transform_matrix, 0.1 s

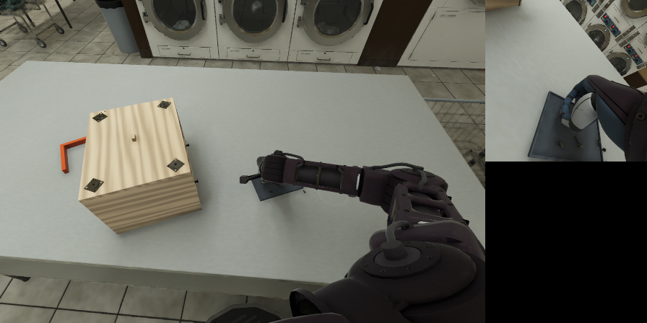R 468 -272 18, 0 0 -100, 93 -37 0, 0, tips 15 34 90, 16 44 92, 6 37 55, -9 35 49, -18 35 45. Base. Head -26 51. Camera 119 -36 628, 56 -27 -78, -44 -90 0
matrix: 0.375 0.927 -0.001 0.468 0.927 -0.375 -0.003 -0.272 -0.003 0.000 -1.000 0.018; gripper: 0.000; thumb: 0.015 0.034 0.090; index: 0.016 0.044 0.092; middle: 0.006 0.037 0.055; ring: -0.009 0.035 0.049; little: -0.018 0.035 0.045
base: 0.000 0.000 0.000
head: -0.450 0.897

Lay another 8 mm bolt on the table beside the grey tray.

thumb: 0.015 0.038 0.089; index: 0.017 0.041 0.090; little: -0.018 0.034 0.045
head: -0.448 0.897
